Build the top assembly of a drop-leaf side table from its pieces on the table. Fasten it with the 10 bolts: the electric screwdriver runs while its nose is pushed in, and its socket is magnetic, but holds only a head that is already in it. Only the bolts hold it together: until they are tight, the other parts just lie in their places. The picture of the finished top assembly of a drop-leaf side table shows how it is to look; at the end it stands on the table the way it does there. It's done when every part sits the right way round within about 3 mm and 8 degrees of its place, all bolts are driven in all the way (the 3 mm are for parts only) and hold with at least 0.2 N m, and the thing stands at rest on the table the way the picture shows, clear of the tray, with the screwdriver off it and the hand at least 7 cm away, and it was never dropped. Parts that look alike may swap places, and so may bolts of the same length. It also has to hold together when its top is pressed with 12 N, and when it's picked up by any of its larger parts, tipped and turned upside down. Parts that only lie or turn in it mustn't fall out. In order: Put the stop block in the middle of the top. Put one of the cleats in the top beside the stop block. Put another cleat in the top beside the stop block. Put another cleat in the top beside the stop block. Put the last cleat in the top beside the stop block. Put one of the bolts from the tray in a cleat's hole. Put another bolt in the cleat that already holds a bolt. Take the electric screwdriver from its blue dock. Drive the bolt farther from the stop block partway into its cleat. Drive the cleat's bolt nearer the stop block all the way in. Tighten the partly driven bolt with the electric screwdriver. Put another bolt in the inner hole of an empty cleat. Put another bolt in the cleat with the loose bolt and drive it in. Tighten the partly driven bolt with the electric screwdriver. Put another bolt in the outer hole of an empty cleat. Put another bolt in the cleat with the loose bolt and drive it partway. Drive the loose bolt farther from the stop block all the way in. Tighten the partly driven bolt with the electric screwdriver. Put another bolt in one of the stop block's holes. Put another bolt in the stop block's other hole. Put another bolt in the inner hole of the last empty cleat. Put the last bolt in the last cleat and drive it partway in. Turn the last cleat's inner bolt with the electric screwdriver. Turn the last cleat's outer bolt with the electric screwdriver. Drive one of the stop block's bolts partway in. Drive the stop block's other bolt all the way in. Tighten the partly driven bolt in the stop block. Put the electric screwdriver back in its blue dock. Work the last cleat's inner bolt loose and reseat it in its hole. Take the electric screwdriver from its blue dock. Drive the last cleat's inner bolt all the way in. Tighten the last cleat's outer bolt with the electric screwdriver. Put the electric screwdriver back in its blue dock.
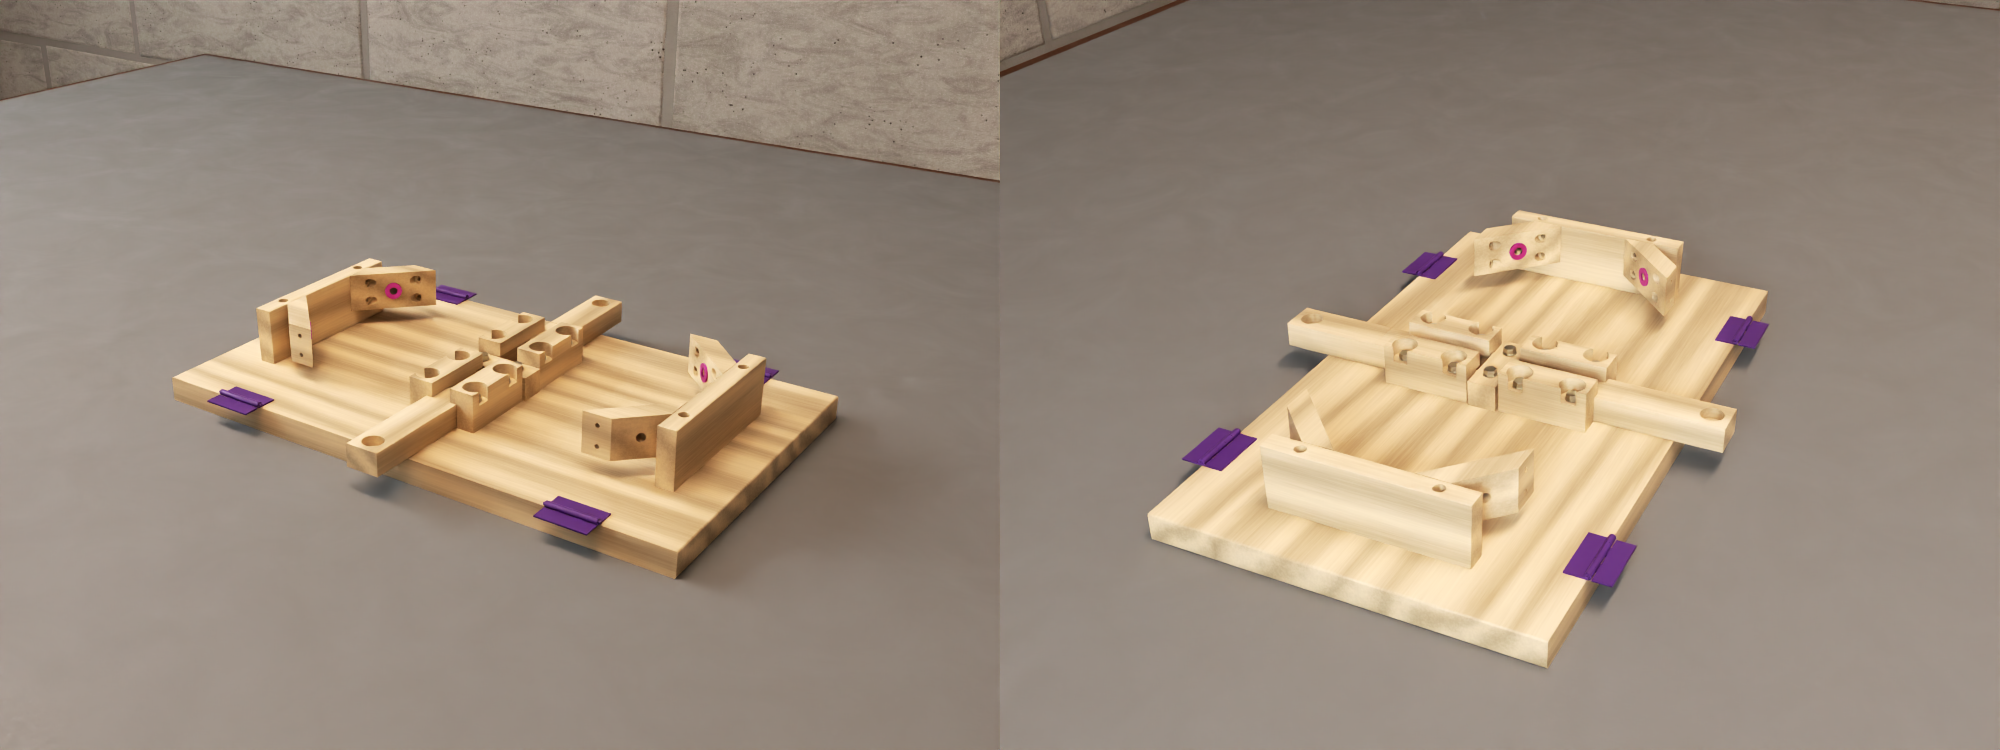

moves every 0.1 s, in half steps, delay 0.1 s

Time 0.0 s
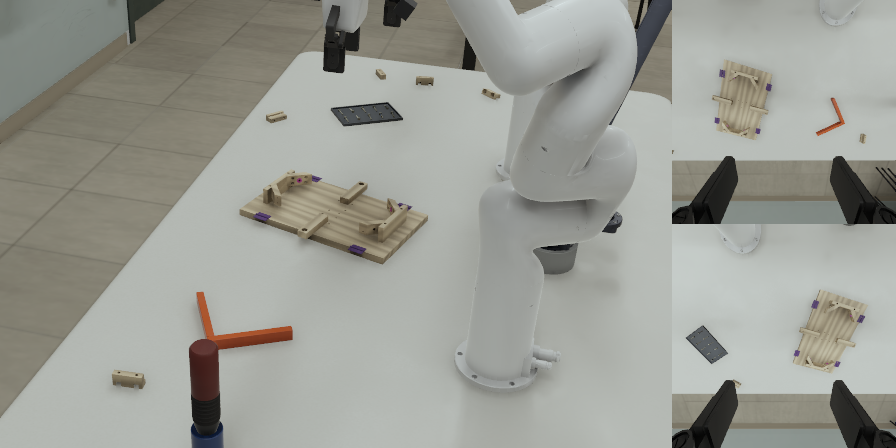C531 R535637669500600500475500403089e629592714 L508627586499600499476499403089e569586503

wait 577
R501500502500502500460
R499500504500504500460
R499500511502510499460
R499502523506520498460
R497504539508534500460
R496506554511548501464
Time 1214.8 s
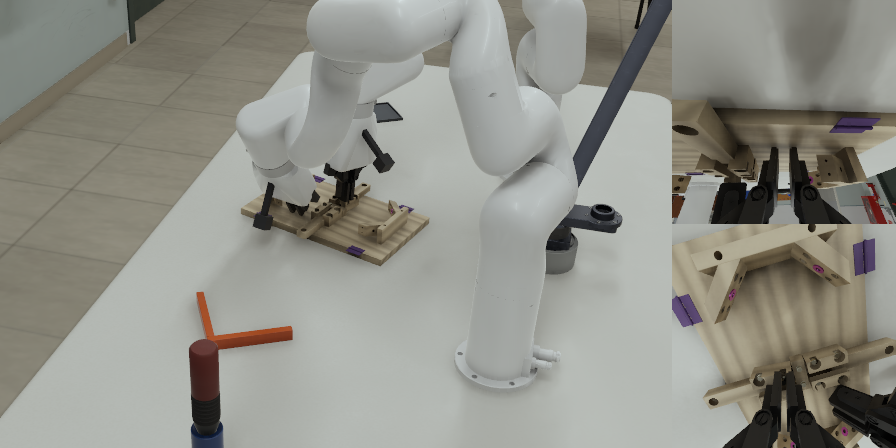C531 R513712634496600492425492434005e588587677 L491716629523583550412497547011e536596550

hold
hold
hold
hold
hold
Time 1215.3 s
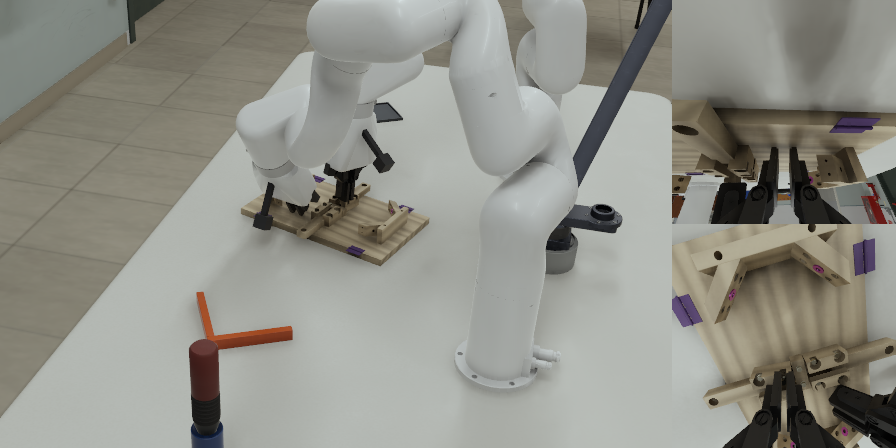C531 R513712634496600492425492434005e588587677 L491716629523583550412497547011e536596550

hold
hold
hold
hold
hold
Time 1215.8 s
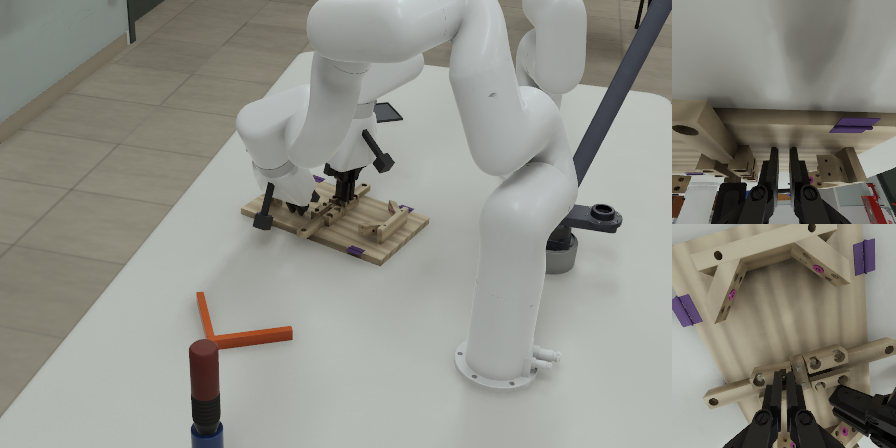C531 R513712634496600492425492434005e588587677 L491716629523583550412497547011e536596550

hold
hold
hold
hold
hold
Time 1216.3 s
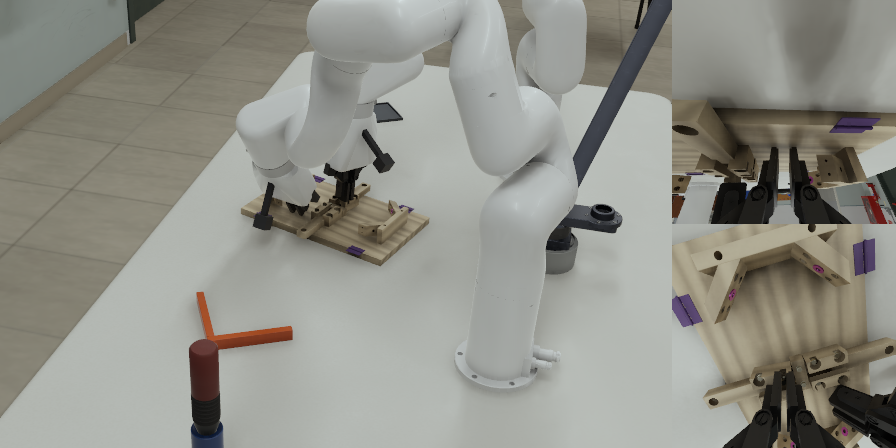C531 R513712634496600492425492434005e588587677 L491716629523583550412497547011e536596550

hold
hold
hold
hold
R502500499500506500500
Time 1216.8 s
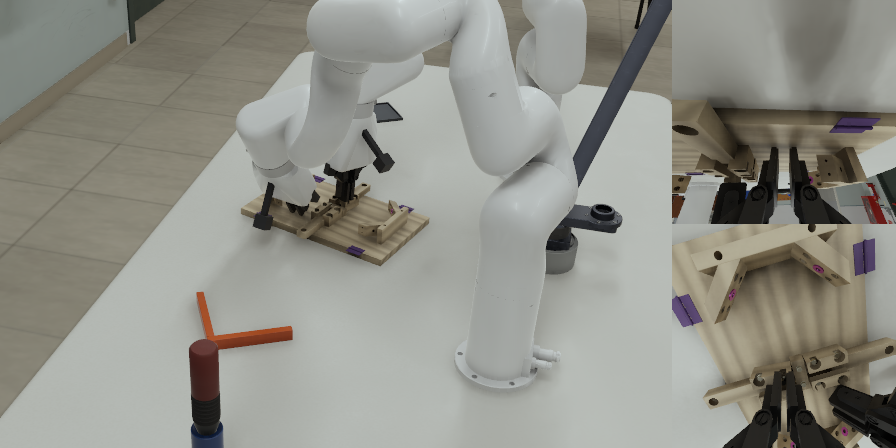C531 R513712634496600492425492435005e588587677 L491716629523583550412497547011e536596550

R500500500500518500500
R500500500499526498500
R502500499499530496500
R502500499499530496500
R502500499497530497500
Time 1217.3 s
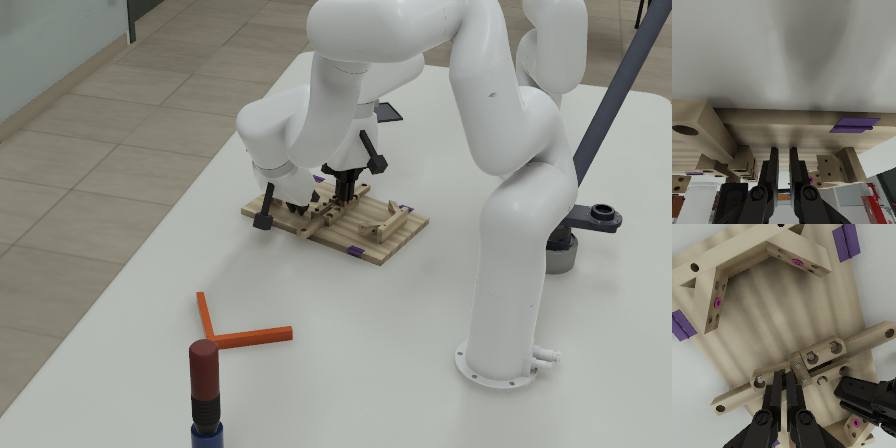C531 R513712635495600493413492452005e588587677 L491716629523583550412497547011e536596550

R502500499497530497500
R501498497499530498500
R501498497499526498500
R501498497499514498500
hold
